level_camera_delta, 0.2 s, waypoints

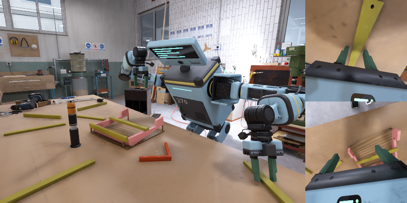R -79 142 1135, 0 100 0, 62 0 -78, 110. L 374 376 510, 1 94 -34, 100 0 4, 44. Base. Camera 1153, 0 22 98, 100 0 0

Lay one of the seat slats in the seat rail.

R500500500 L500500500500500500460
